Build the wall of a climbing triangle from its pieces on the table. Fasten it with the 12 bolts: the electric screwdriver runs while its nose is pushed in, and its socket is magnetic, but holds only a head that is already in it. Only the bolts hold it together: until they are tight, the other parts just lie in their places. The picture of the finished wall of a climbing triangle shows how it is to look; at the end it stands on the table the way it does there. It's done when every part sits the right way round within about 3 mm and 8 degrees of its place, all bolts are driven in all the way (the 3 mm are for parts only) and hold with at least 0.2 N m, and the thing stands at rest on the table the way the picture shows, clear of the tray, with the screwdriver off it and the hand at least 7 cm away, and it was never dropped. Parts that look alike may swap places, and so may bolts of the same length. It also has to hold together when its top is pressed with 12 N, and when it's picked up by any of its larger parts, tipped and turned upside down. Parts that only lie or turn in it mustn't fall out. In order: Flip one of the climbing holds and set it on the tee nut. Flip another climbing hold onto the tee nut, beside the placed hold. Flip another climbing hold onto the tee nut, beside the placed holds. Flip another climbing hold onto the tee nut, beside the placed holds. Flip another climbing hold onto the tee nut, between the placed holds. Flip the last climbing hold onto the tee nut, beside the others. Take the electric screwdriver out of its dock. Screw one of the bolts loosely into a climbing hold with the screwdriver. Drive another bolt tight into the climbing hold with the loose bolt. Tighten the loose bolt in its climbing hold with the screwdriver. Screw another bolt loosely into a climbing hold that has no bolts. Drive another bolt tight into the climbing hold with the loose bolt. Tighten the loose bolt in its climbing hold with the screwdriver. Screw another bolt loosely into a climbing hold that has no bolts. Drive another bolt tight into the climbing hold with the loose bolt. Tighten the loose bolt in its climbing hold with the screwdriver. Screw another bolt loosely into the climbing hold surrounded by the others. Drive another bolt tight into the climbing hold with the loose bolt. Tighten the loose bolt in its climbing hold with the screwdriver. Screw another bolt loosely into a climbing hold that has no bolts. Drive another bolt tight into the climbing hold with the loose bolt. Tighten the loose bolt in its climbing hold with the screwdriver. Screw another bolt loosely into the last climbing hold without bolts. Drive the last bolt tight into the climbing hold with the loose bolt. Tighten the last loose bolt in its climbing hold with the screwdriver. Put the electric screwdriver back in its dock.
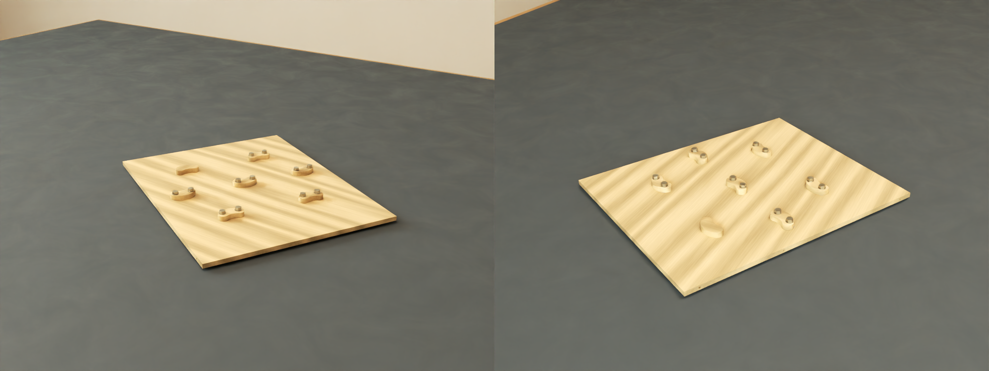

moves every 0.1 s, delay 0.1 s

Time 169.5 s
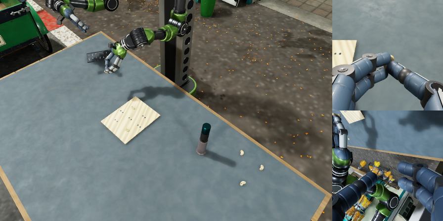C551 R385678541570565470474562574026t500478646i512521647m488521647e407679622 L422701480448563442430507571000t500507644i512496646m488494646e516691566

L510505477519475496500
L509505477519474497500
L509505477519474498500
L509505477518473498500
L509505477518473499500
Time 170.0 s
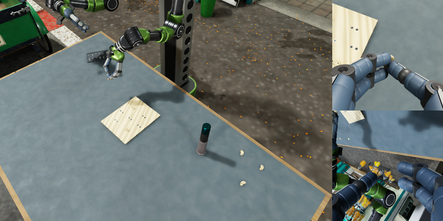C551 R385678541570565470474562574026t500478646i512521647m488521647e407679622 L427704471471579447410496544000t500507644i512496646m488494646e510689558

L509505477518472499500t500495498
L510506477518471500500
L510505476518471501500
L510505476517470501500
L510505476517469501500
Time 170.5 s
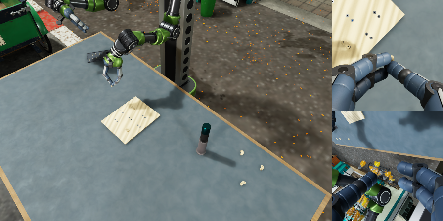C551 R385678541570565470474562574026t500478646i512521647m488521647e407679622 L431707462489591461401491506000t500507644i512496646m488494646e503686549

L510507476517468502500
L510507476517467502500
L511507475517466503500
L511506474516466503500
L510506475516466503500
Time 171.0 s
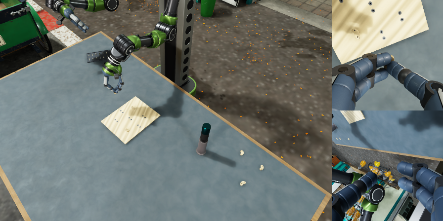C551 R385678541570565470474562574026t500478646i512521647m488521647e407679622 L435711453500598481408493462000t500507644i512496646m488494646e498682539

L509505479513470503500
L508504483510476502500
L506503490506484502500
L503501494503491501500
hold
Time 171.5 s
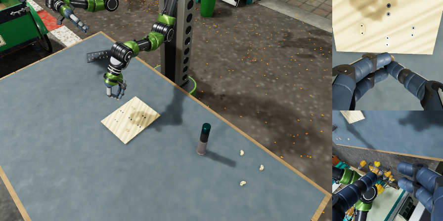C551 R385678541570565470474562574026t500478646i512521647m488521647e407679622 L438713445500600499428499430000t500507644i512496646m488494646e495677530

L501499500
hold
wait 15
L501500501
L501507501
L501516501
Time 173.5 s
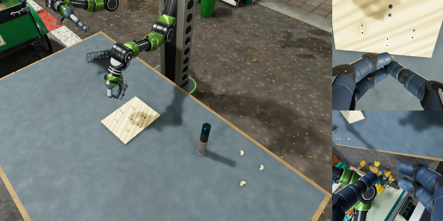C551 R385678541570565470474562574026t500478646i512521647m488521647e407679622 L438713444500600500431500428000t500507644i512496646m488494646e494677529

L501531501
L501543500
L502551501
L503552502
L504545503
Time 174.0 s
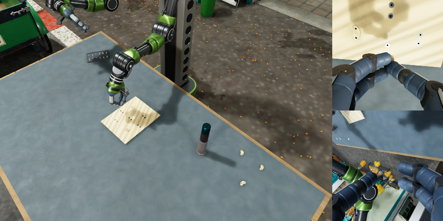C551 R385678541570565470474562574026t500478646i512521647m488521647e407679622 L438727444500600500431500428000t500507644i512496646m488494646e495678531

L503535502
L502523501
L501514501
hold
hold
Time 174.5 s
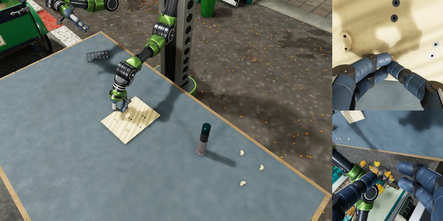C551 R385678541570565470474562574026t500478646i512521647m488521647e407679622 L439739445500600500431500428000t500507644i512496646m488494646e496678532

Lt500499499i500500499m500502499
Lt500506501i500492500m500494500
Lt500510502i500487501m500489501
Lt500511502i500487501m500488501
Lt500509501
Lt500504500
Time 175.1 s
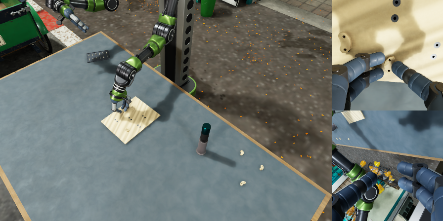C551 R385678541570565470474562574026t500478646i512521647m488521647e407679622 L439740445500600500431500428012t500516645i512486646m488486647e496679532

Lt500501500m500499500
Lt500499500
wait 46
R498499507500502501500 L501495501
R495499516501504503500 L503490502
R488499530501509506500 L509481503499501501500
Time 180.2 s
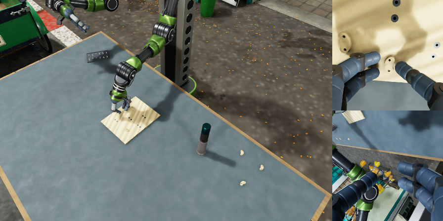C551 R385678542570565470474562574026t500478646i512521647m488521647e407679622 L439739445500600500431500428019t500519646i512482646m488482647e496679532

R481499544501514509500 L516473505497502502500t500501500m500499500
R474500555501518511500 L528467507494503503500
R470500563501520512500 L539463509491504504500i500499500
R469500566502521513500 L549462510490504505500
R469500567502522513500 L555461511489505506500t500501500
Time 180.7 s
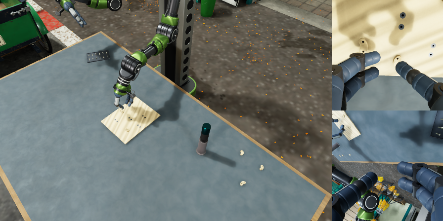C551 R377678557556572460481558579026t500478646i512521647m488521647e412684633 L446730446497600495429494430020t500519646i512482646m488482647e502682537

R469501566502523514500 L558461511488506507500
R468501566502523514500 L560461512487506507500i500499500m500499500
R468502567502522514500 L560460513487506507500
R468502568502522514500 L561459513487506506500
R468503568502522513500 L561459513487506506500
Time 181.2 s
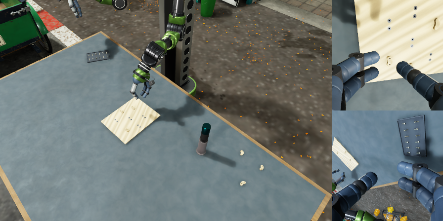C551 R364678583528581448496555584026t500478646i512521647m488521647e420688645 L468715449487597479425477438022t500520646i512481647m488481647e514688551

R469502567503523514500 L560460513487506506500t500501500i500499500m500499500
R468502566503523514500 L561461513487505506500
R468502566503523514500 L562462513488505506500t500501500
R467502566502523514500 L562462513488506507500
R467503567502523514500 L561462512487506507500t500501500i500499500m500499500
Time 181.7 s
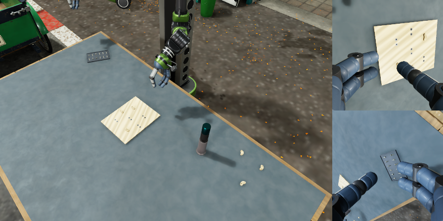C551 R351679609497585447512553584026t500478646i512521647m488521647e427690651 L491699453476590464424460449024t500521646i512480647m488480647e520690562

R467502567502523514500 L559464512488506506500
R467501567503522514500 L556465512488505506500
R468500566503522514500 L548470510490504505500
R470500562502521513500 L539476508492504504500
R475501554502519511500 L527484506
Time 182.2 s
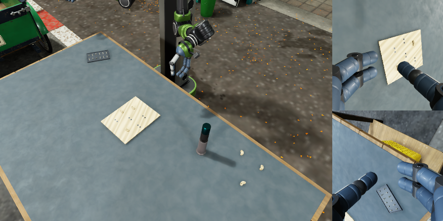C551 R338680634467583454527555579026t500478646i512521647m488521647e431690654 L512685457466581453425446462026t500522646i512479647m488479647e523690563

R480501544502515509500 L516491503497502501500
R487501530501511506500 L507496502
R493500517501506504500
hold
hold
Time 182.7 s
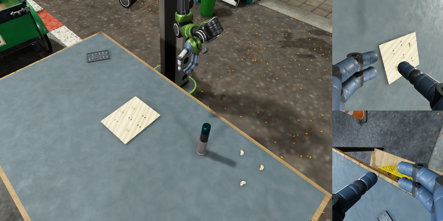C551 R330680651450579464535557574026t500478646i512521647m488521647e433690655 L519681458463578450425443467026t500522646i512479647m488479647e525690562

hold
hold
hold
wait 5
B500505500
B500513500
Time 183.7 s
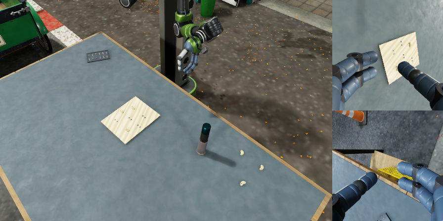C551 R330680651449578465535557574026t500478646i512521647m488521647e433690655 L519681458463578450425443467026t500522646i512479647m488479647e525690562

B500522500
B500531500
B501540500
B501548500
B501555500
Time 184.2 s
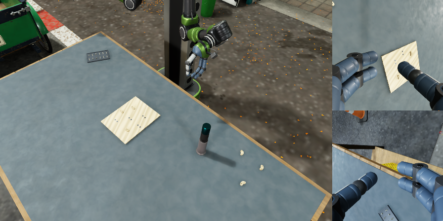C551 R341680640449578465535557574026t500478646i512521647m488521647e442690645 L530681447463578450425443467026t500522646i512479647m488479647e534690552

B500560500
B500564500
B500568500
B501571500
B501571500
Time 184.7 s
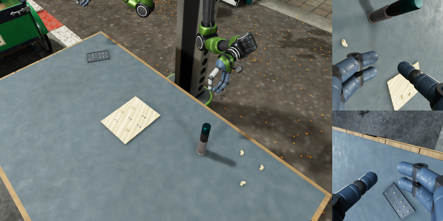C551 R364680616449578465536557574026t500478646i512521647m488521647e465690622 L553681424463578450425443467026t500522646i512479647m488479647e556690529

B501570500
B500569500
B500566500
B500562500
B501557500
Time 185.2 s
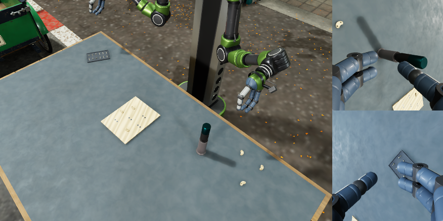C551 R390680590449578465535557574026t500478646i512521647m488521647e490690596 L578681397463578450425443467026t500522646i512479647m488479647e582690503

B501550500
B501542500
B500535500
R498501503 B500526500
B500517500
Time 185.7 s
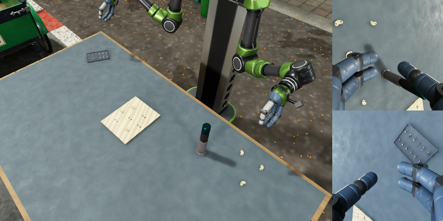C551 R406680573449578465535557574026t500478646i512521647m488521647e508690578 L595681380463578450425443467026t500522646i512479647m488479647e599690485

hold
B500501508
B500499524
B500500542
B500500555
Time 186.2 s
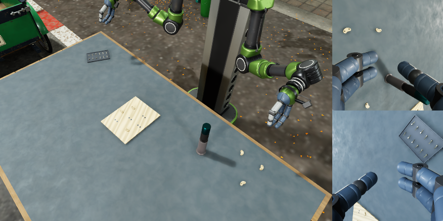C551 R406680564451578462532557576026t500478646i512521647m488521647e510690573 L603681380465578448427443463026t500522646i512479647m488479647e604690483

B500500564
B500501567
B500501563
B500500554
B500499541
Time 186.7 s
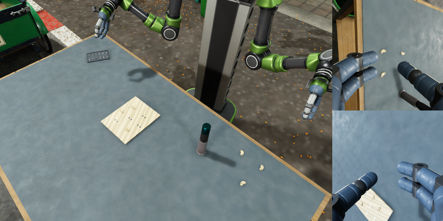C551 R407680525460578452514557581026t500478646i512521647m488521647e505690558 L641681390477578442437443448026t500522646i512479647m488479647e617690491

B500500524
hold
hold
hold
hold
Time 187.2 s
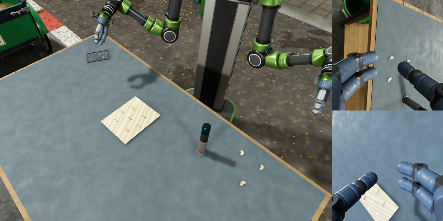C551 R408680515463578450509557582026t500478646i512521647m488521647e505690552 L650681395481578440440443444026t500522646i512479647m488479647e621690494

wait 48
L498501499498502495500
L494503497496504489500
L488507493493507480500
L482510490491510472500
L478513487489514465500
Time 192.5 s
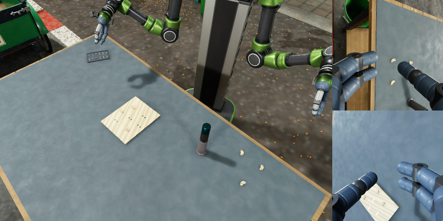C551 R408680515463578450509557582026t500478646i512521647m488521647e505690553 L648682394486578438433447448026t500522646i512479647m488479647e620690496

L475515486488517461500
L474517485487519459500
L474517485487520458500
L475517484487522458500
L476516484487523459500
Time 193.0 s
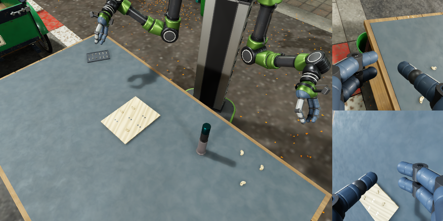C551 R408680515463578450509557582026t500478646i512521647m488521647e505690552 L640688388509568427406482472026t500522646i512479647m488479647e614691502

L475516484488524459500
L475517485489524460500
L475516485489525460500
L475516485489526460500
L476516485489527460500
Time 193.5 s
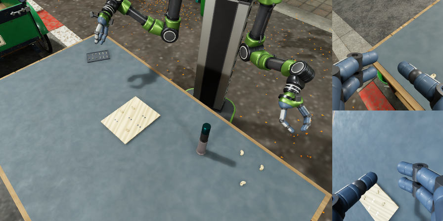C551 R408680515463578450509557582026t500478646i512521647m488521647e505690553 L630694381516547413406533501026t500522646i512479647m488479647e613691507

L476516485490527461500
L477516485490528461500
L477516484491528461500
L477516484491529462500
L477516484492530462500
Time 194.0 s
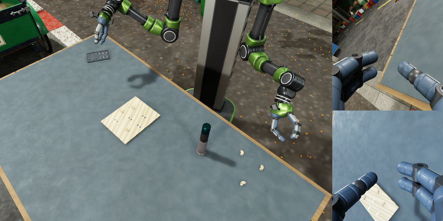C551 R408680515463578450509557582026t500478646i512521647m488521647e505690553 L620699374502528404440577521026t500522646i512479647m488479647e613691507

L479515484492530462500
L479516484493530462500
L480516485493530463500
L481514485494531463500
L480513485494531463500
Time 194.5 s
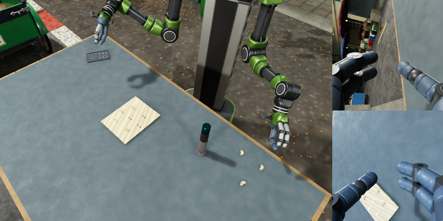C551 R408680515463578450509557582026t500478646i512521647m488521647e505690553 L611706368476523406496597524026t500522646i512479647m488479647e614691501

L480512484495532463500
L480513484496532463500
L480512485496532464500
L480511485497532464500
L480511484498533464500
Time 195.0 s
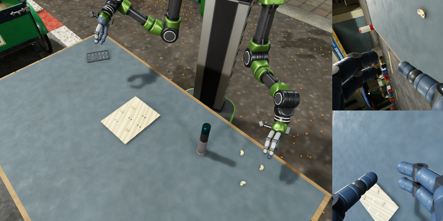C551 R408680515463578450509557582026t500478646i512521647m488521647e505690553 L602711362452534419549587507026t500522646i512479647m488479647e615690491

L481511484499533464500
L480511483499533464500
L480511484500533465500
L480511483501533465500
L480510484502533465500
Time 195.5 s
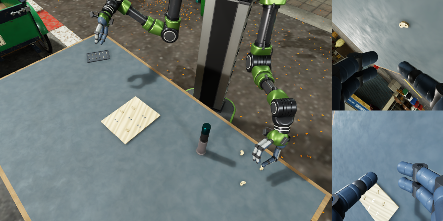C551 R408680515463578450509557582026t500478646i512521647m488521647e505690553 L594717356443558443580554475026t500522646i512479647m488479647e614688478

L480510484503534465500
L479510485504534465500
L478509485506534465500
L478509485507533465500
L478508484509533466500
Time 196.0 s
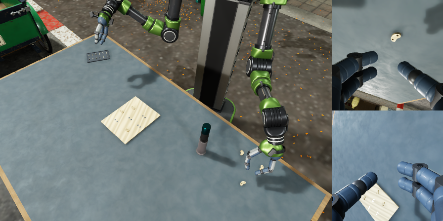C551 R408680515463578450509557582026t500478646i512521647m488521647e505690553 L586722351456585469577518439026t500522646i512479647m488479647e609682464

L480508485510532467500
L481507486512530470500
L485506490511525474500
L488504493509519480500
L493502497506512487500
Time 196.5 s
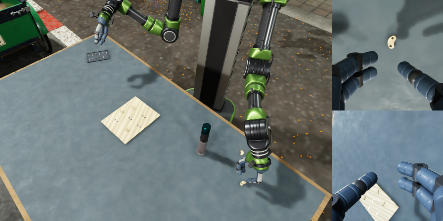C551 R408680515463578450509557582026t500478646i512521647m488521647e505690553 L579726346489599494549500413026t500522646i512479647m488479647e599672448

hold
hold
hold
hold
hold
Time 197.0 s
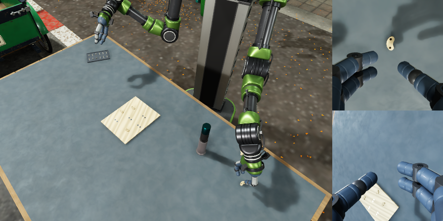C551 R408680516463578450509557582026t500478646i512521647m488521647e505690553 L578727345500600500540500408026t500522646i512479647m488479647e596668444

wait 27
L502501500t500499500i500501500m500501500
L504507501
L507515502500498500500
L509526503t500496499i500503499m500504499
L510533504500497500500t500493498i500505499m500506498
L508533504t500491497i500506498m500507498
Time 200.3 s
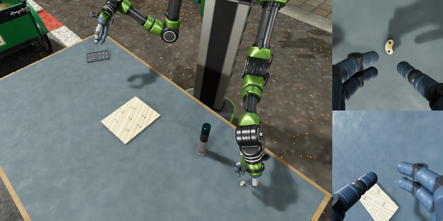C551 R408680516463578450509557582026t500478646i512521647m488521647e505690553 L579731345500600500541500409023t500521646i512480646m488480647e596668444

L506528503i500505499
L504519502t500504501i500498501m500497501
L502512501
Lt500506502
hold
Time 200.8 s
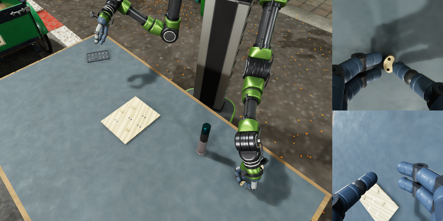C551 R408680515463578450509557582026t500478646i512521647m488521647e505690553 L581741346500600500543500410016t500517644i512483646m488484646e597668443

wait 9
L501501501
hold
hold
hold
hold
hold
Lt500500501
hold
hold
hold
L500502501t500501500
hold
hold
L500501501
Lt500500501i500501500m500501500
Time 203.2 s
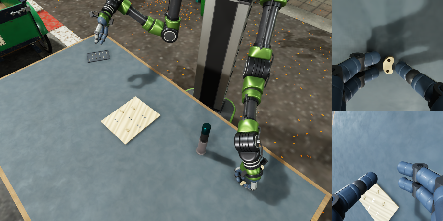C551 R408680516463578450509557582026t500478646i512521647m488521647e505690553 L581742346500600500543500410019t500518645i512482646m488482646e597668443

Lt500496500i500505500m500504500
hold
Lt500495500i500505500m500504500
Lt500495500i500505500m500504500
L501500502t500495500i500505500m500504500
Lt500494500i500505500m500504500
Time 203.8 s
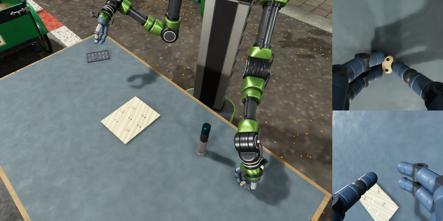C551 R408680515463578450509557582026t500478646i512521647m488521647e505690553 L581742345500600499543499410010t500515646i512488647m488487646e597668443

L501500502t500494500i500505500m500505500
L501499501t500494500i500505500
Lt500499499i500501500m500505500
L501499502t500497498i500502499m500501499
L501499502t500494497i500504498m500503498
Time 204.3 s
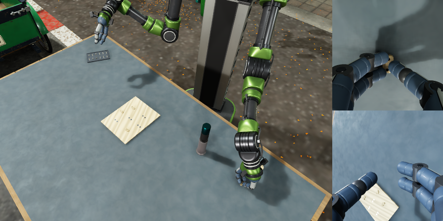C551 R408680516463578450509557582026t500478646i512521647m488521647e505690553 L581741346500600500543500410001t500510646i512492647m488492647e597668443

Li500505498
Lt500495498
Lt500495498m500503499
Lt500494498i500504498
Lt500493497i500505497m500504498
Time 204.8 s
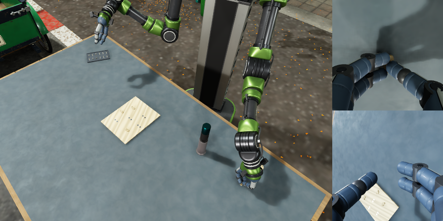C551 R408680516463578450509557582026t500478646i512521647m488521647e505690553 L581741346500600500543500410000t500507644i512494646m488493646e597668443

hold
hold
Li500506498
hold
hold
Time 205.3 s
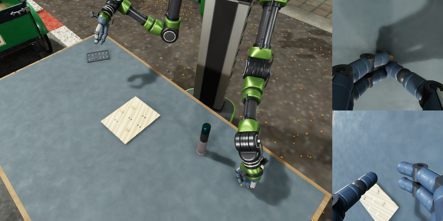C551 R408680516463578450509557582026t500478646i512521647m488521647e505690553 L581741346500600500543500410000t500506644i512493646m488493646e597668443

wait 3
R502499500 L500499500
R508499495500497498500 L500494500500499501500
R515499487501494496500 L500489501
R526498476501489494500 L500482504500499503500
R536497467502485491500 L499478507500498505500
